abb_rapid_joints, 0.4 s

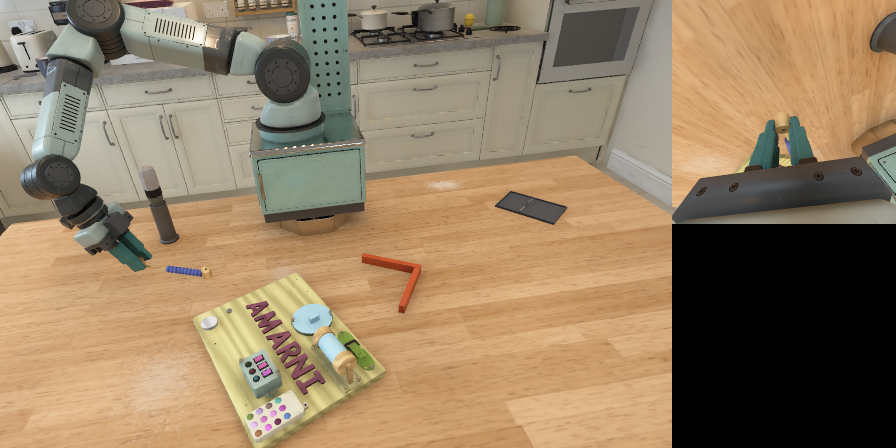R joints 96 68 47 101 -41 56 -102, 214 -378 76, -2 40 -92, -94 30 15, 19. Camera 945 -31 575, -84 8 -54, 13 99 -7
MoveAbsJ [96.0,67.6,46.6,100.5,-41.1,56.3,-101.7], vmax, fine, tool0;
g_MoveTo 18.8;

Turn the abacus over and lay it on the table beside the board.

MoveAbsJ [94.0,65.7,45.2,101.4,-34.2,51.4,-86.7], vmax, fine, tool0;
g_MoveTo 17.0;
